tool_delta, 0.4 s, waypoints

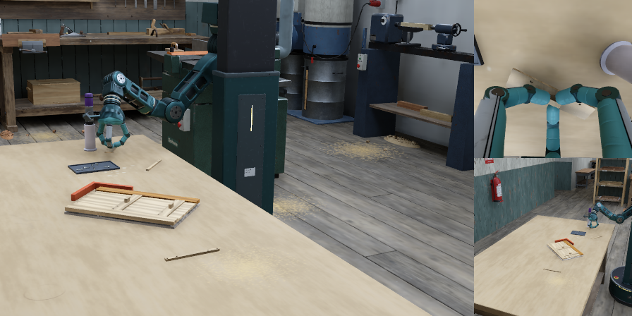R -436 569 2234, -1 100 0, 0 0 100, 10, tips 0 -14 135, 12 7 135, -12 7 135. Base. Camera 593, 1 26 97, 100 -3 0

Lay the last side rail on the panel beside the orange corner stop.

R514480345509502503497t500500500i498499499m502499499 B500500500
